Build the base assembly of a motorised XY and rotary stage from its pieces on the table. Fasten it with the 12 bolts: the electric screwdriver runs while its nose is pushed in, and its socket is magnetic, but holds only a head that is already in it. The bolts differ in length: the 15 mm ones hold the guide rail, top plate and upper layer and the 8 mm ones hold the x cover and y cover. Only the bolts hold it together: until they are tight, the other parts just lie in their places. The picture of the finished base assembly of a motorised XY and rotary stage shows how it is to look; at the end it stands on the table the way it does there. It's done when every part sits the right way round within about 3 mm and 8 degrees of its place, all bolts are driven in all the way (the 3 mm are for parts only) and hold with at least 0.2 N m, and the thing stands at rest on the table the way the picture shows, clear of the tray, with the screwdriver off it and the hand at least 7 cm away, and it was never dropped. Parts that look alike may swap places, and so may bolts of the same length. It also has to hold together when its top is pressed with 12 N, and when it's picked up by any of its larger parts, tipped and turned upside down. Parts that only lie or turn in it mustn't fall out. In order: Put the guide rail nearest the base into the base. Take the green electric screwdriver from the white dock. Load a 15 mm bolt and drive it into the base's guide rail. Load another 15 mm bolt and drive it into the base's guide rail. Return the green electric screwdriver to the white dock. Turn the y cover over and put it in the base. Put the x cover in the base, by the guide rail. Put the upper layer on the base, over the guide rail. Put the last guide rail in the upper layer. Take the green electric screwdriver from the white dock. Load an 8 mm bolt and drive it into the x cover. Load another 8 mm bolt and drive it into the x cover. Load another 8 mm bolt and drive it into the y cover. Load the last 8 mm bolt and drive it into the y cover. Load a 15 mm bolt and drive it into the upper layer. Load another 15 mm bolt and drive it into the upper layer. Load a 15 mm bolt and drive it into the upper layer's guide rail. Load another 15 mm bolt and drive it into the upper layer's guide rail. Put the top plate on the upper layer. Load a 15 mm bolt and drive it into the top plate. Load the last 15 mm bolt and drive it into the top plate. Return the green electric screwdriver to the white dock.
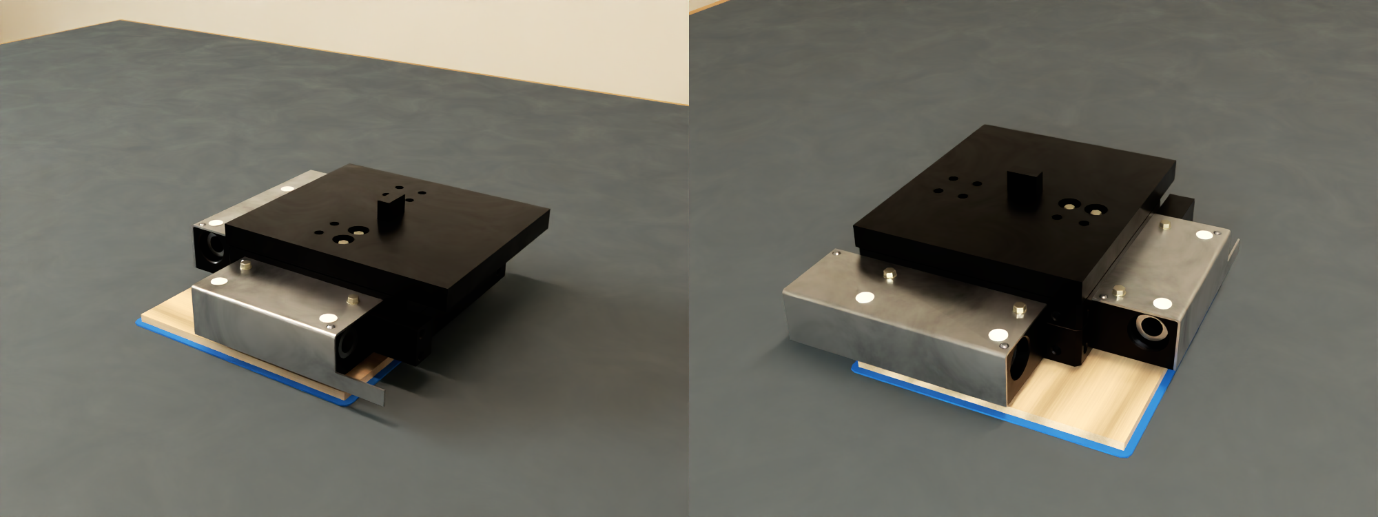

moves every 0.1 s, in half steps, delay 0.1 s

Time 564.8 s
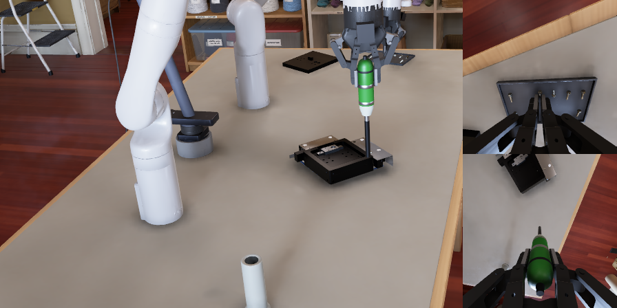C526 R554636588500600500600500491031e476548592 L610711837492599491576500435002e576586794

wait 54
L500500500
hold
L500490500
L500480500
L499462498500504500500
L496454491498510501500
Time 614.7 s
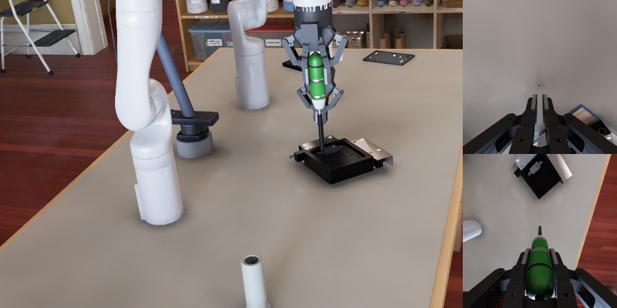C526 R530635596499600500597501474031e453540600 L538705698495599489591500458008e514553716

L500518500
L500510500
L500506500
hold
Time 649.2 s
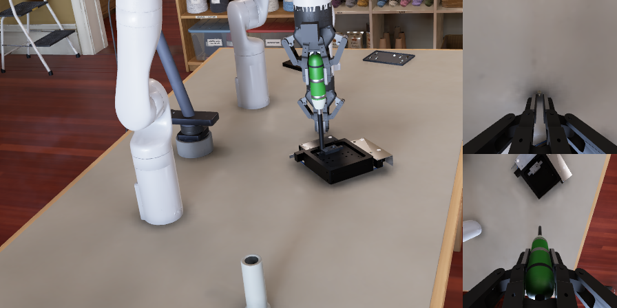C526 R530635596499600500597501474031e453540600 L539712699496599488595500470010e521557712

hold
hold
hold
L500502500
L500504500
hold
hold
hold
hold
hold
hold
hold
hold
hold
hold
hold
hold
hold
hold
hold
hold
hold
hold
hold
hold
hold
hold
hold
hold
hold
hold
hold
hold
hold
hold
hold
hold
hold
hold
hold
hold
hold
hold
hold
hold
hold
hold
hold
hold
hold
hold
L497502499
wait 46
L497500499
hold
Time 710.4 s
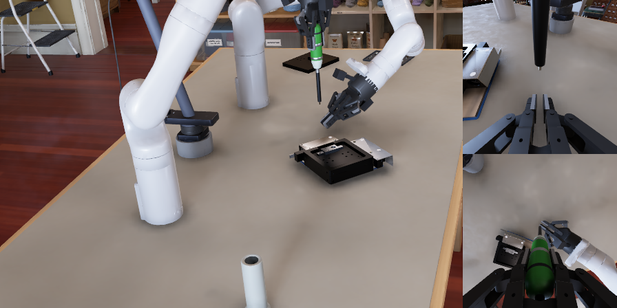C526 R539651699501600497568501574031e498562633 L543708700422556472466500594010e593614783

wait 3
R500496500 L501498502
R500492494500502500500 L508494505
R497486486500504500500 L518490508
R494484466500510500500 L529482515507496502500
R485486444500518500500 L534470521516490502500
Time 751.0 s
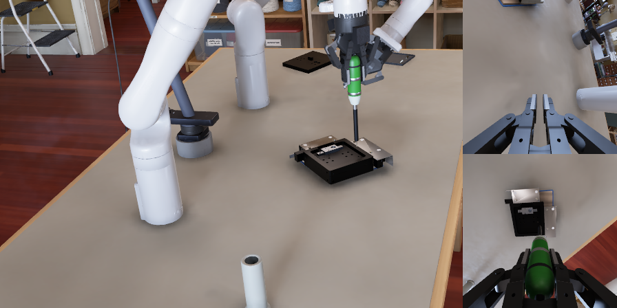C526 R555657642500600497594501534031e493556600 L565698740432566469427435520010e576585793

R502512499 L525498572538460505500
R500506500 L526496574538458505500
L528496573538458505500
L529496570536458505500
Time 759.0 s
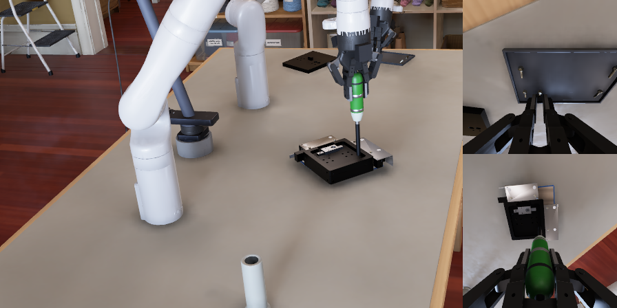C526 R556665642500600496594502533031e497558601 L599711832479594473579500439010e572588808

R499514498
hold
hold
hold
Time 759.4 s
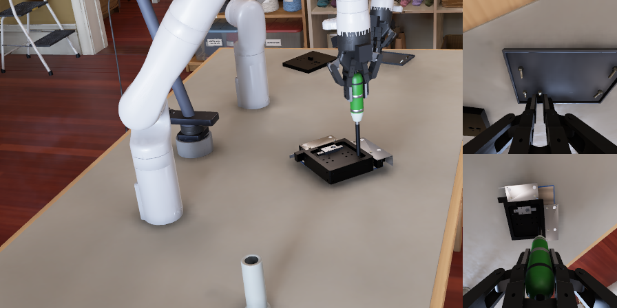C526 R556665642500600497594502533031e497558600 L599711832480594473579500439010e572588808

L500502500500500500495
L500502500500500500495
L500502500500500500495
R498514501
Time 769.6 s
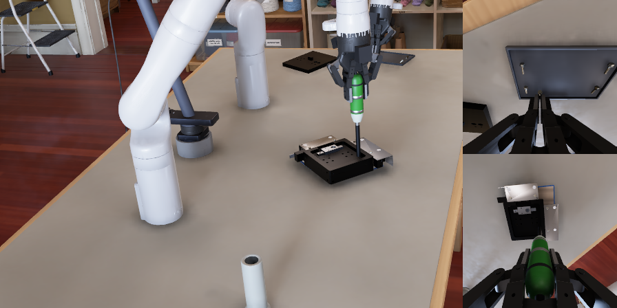C526 R556666642500600496594502533031e497558600 L598707832480594473579500439003e571587807

R500474500 L499466464493524498500
R499460503 L498474449491536499500
R499446509 L497482435487546499500
R495456515 L498484428484552498500
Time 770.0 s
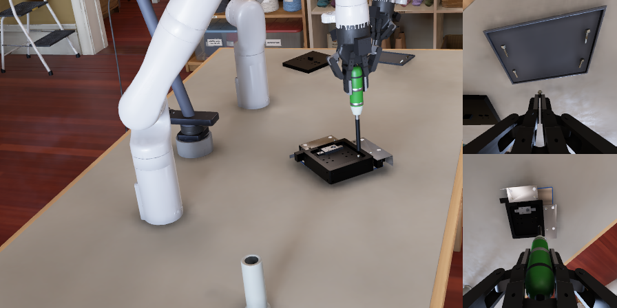C526 R556659642500600497594501533031e494556601 L598700822474592472562494421003e569582803

R493466522 L496486427481552496500
R492474529 L493490426481552496500
R491482531 L489490427481552496500
R491484533 L486492424480552497500
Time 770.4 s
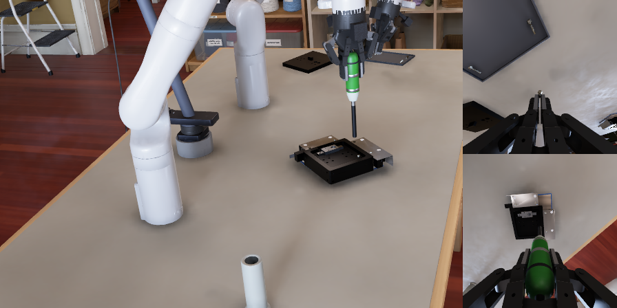C526 R554654647500600497594501533031e493555603 L597698809467590472532483407003e569580799

R490486536 L482496425478550498500
R489490538 L483496427475548497500
R489494538 L484496425475548497500
R490496536 L482496425475548497500
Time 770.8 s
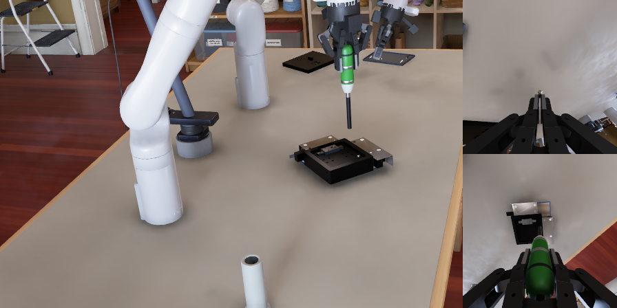C526 R552651655500600497594501533031e493555606 L594697793459586471497467406003e570578795

R490496536 L480498426473548495500
R488494537 L479500429471548496500
R488496537 L479502427471548496500
R490496536 L474500426471546496500
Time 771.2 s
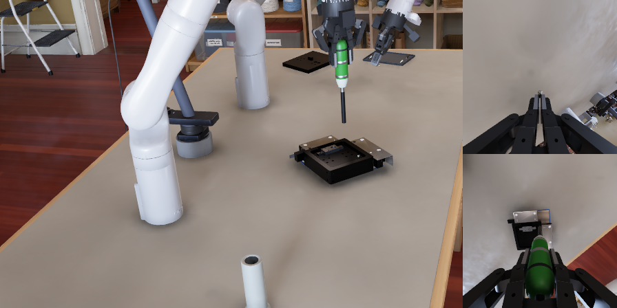C526 R550651663500600497594501533031e494556611 L589697776450582471461448424003e571578792

R491496538 L471500430469544497500
R487496539 L473500429468544495500
R488496537 L471500430466544496500
R490494536 L471498430466544496500
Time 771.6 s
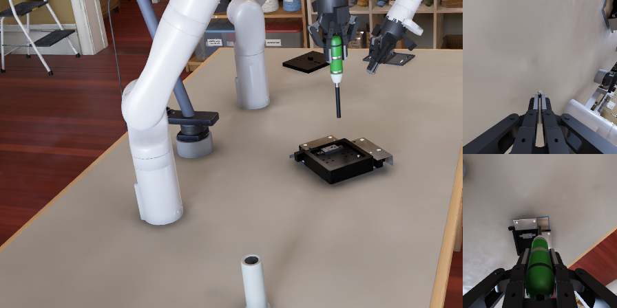C526 R547650671500600497594501533031e495557616 L583697761443577470438436454003e573580791

R491494538 L467500429464542496500
R487496539 L463500426464542496500
R488496537 L463502431464540496500
R490494536 L461500431462540495500
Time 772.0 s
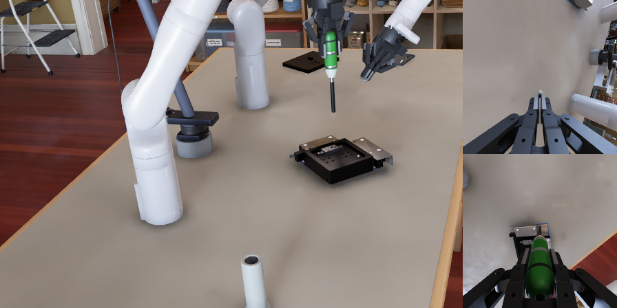C526 R545649678500600497594501533031e496557619 L577697748437572470428431487003e575583790

R488494537 L460502434460538496500
R486494537 L459500432460538496500
R488494537 L457502433460538496500
R488496537 L458502435459536494500
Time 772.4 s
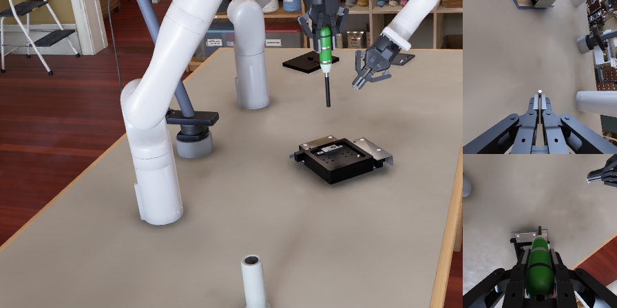C526 R543648685500600497594501533031e496559624 L568697733430565470428436527003e579587789

R491500538 L457504437457534495500
R491500538 L454504436457534495500
R490504536 L453508439456534496500
R492506535 L456510440456534496500
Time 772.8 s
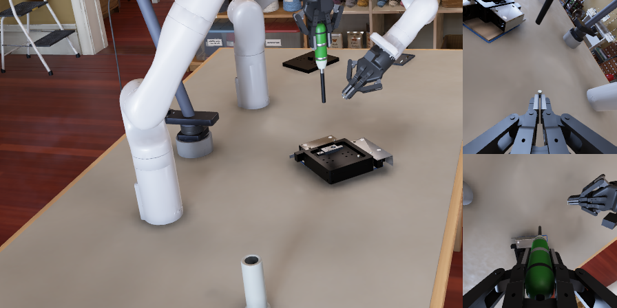C526 R541649693500600497594501533031e497560630 L559698720425559470438452562003e584595789

R492514531 L457512444456532496500
R497522525 L455512442454530496500
R498526518 L454516447456528496500
R497530510 L456520451458524497500
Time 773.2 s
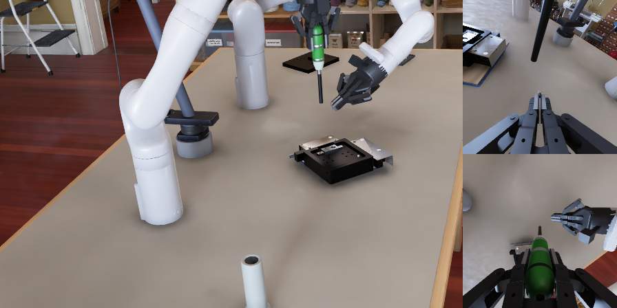C526 R540652699500600497594501533031e499563634 L550700708419551470454479586003e589607787

R498534501 L465524460467518498500
R497536499 L477528472478512498500
R499530498 L488524485487508499500
R498520501 L494522496
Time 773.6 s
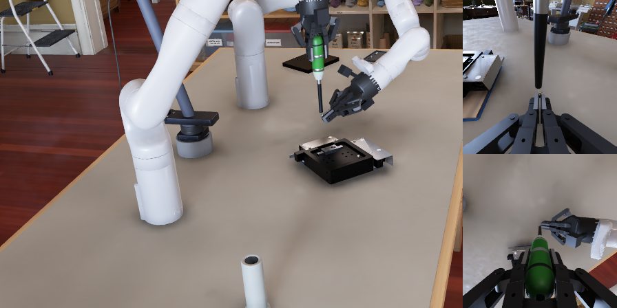C526 R539660699500600497594501533031e500564635 L543705701417546470465499594003e594619785

R500510500 L500514500
R500506500 L500508500
hold
hold
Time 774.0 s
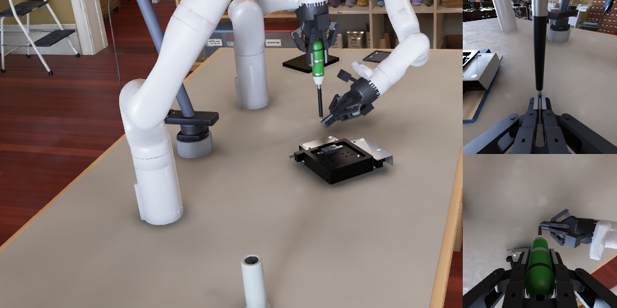C526 R539662700500600497594501533031e501565635 L543708701416546470466500594003e595623785

L500500500
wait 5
R498500501
R496504501
R496506501
R497506499
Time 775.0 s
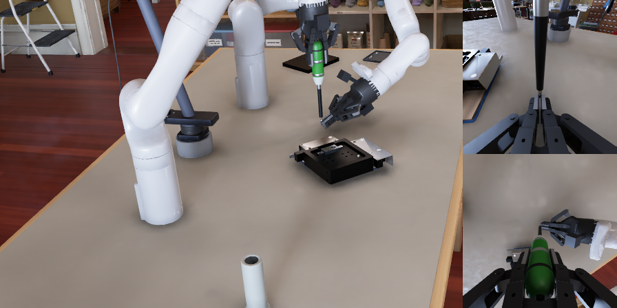C526 R539663700500600497594501533031e501565635 L543708701416546470466500594003e595623785

R499502498
hold
hold
hold
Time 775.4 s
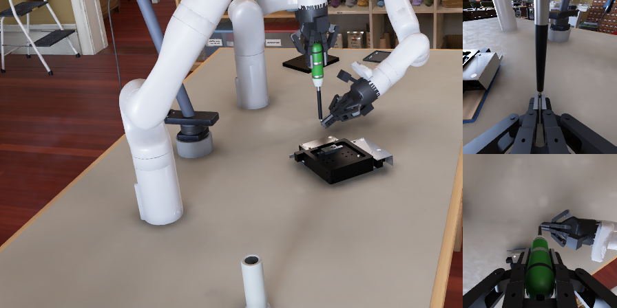C526 R539664700500600497594501533031e501565635 L543708701416546470466500594003e595623785

hold
hold
R500500500
R503504501
R503506501
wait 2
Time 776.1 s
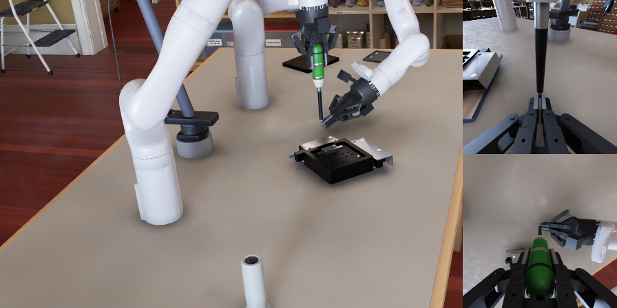C526 R539664700500600497594501533031e501565636 L543708701417546470466500594003e595623785

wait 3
R500500500500496500500
R500500500500478500500
R500500500500458500500
R500500500500446500500
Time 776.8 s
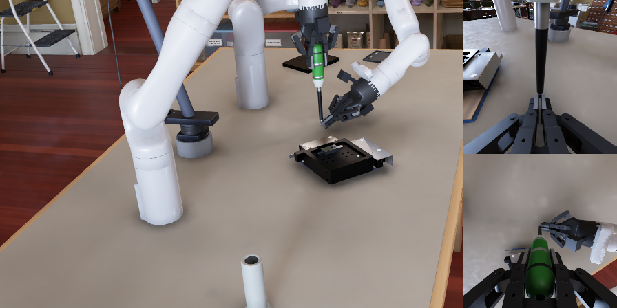C526 R539664700501600497590501543031e502566635 L542708701416546470466500594003e595623785

R500500500500444500500
R500498500500446500500
R502498499500446500500
R502498499501446502500
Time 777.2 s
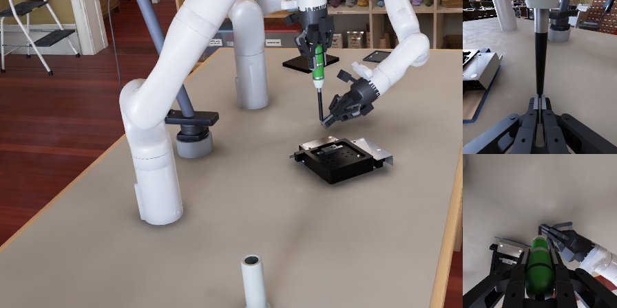C526 R539665700502600497570501571031e504566633 L543708701416546470466500594002e595623785

R500498500500452500500
R500498500500482500500
R501498502500510500500
R500498500500516500500
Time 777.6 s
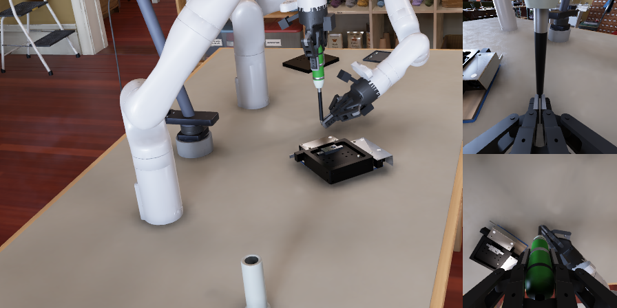C526 R539665700502600498548501588031e506568631 L543708701416546470466500594002e595623785

hold
hold
hold
hold
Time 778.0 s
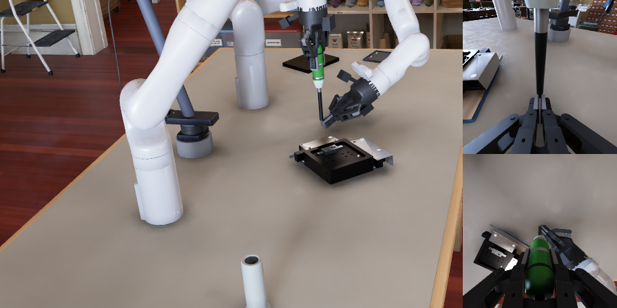C526 R539665700502600498552501585031e505567632 L543708701416546470466500594002e595623785

hold
R501496502
hold
hold
hold
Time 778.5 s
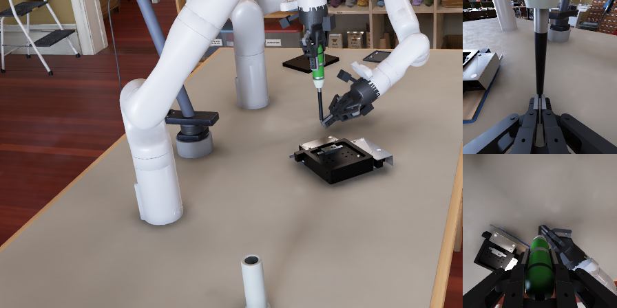C526 R539665700502600498552501585031e505567632 L543708701416546470466500594002e595623785

hold
hold
hold
hold
R500496500
R500494500
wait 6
L500502500499500498504
hold
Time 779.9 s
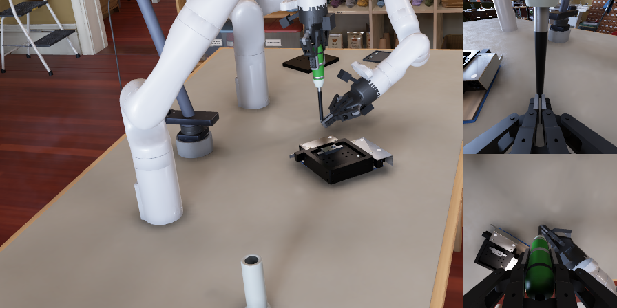C526 R539664700502600498552501585031e505567632 L543708701416546470466500594002e595623785

L498500501
hold
hold
hold
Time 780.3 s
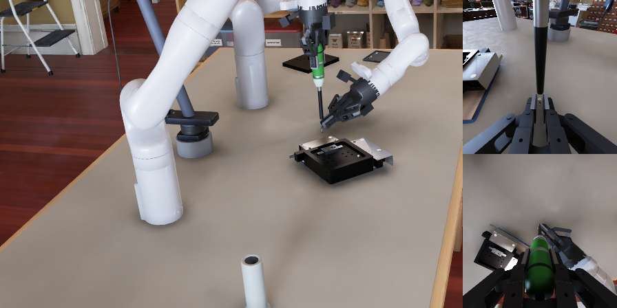C526 R539664700502600498552501585031e505567632 L542708701417546470466501594010e595623785

hold
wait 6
R500494500
R500486500
R500470500
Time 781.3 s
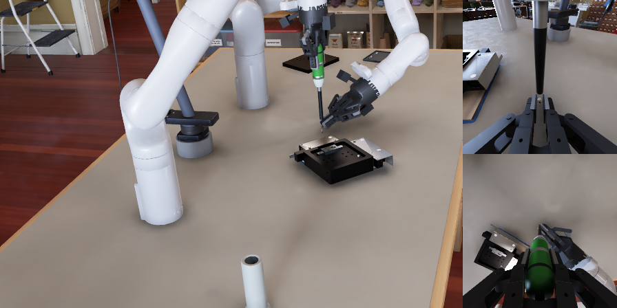C526 R539664700502600498552501585031e505567632 L542708701417546470466501594010e595623785

R500456500
R499458498
R500472500
R500488500
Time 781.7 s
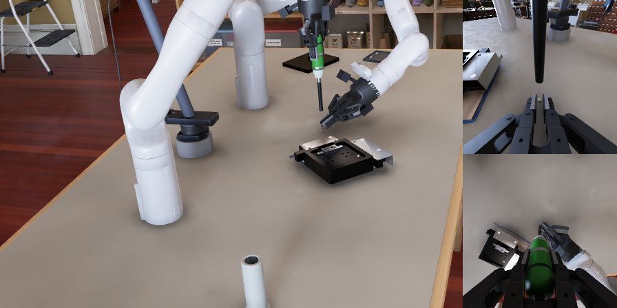C526 R539657700502600498552500585031e503565631 L542708701417546470466501594010e595623785

hold
hold
hold
hold
R499498498
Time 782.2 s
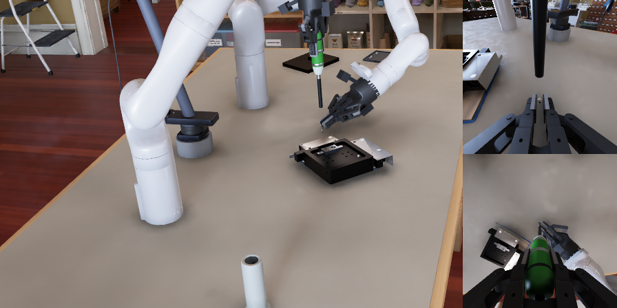C526 R539655700502600498552501585031e503565631 L542708701417546470466501594010e595623785

hold
hold
L500500500500500500490
hold
hold
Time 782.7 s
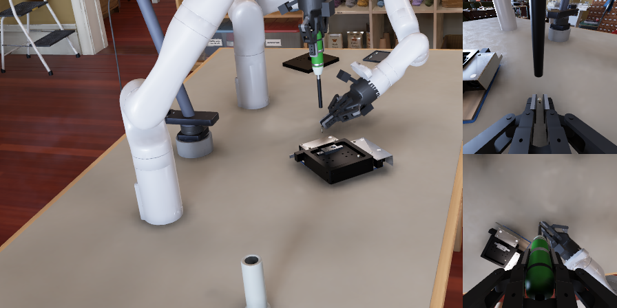C526 R539655699502600498552501585031e503565631 L542708701417546470466501594010e595623785

hold
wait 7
L499500498
L497500499
L493502498
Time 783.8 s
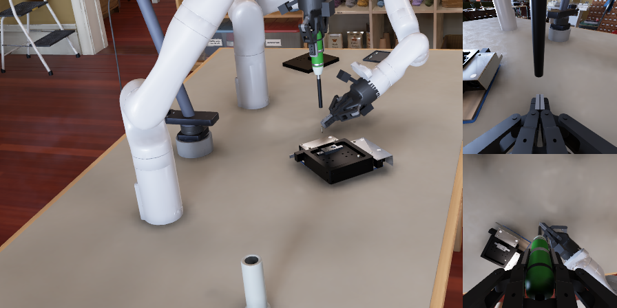C526 R539655699502600498552501585031e503565631 L542708700417546470466501594000e595623785

L490502497
L490502495
L490502495
L490502495
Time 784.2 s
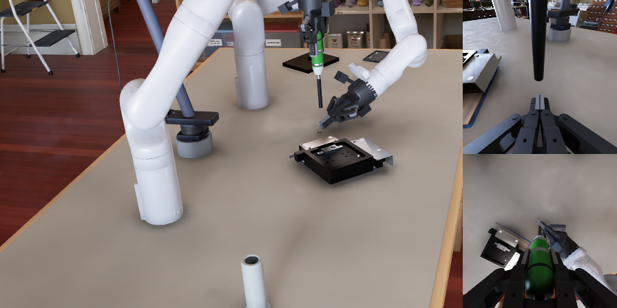C526 R539655699502600498552501585031e503565631 L541709700417546470466501594000e595623784

L492500497
L495500498
hold
hold
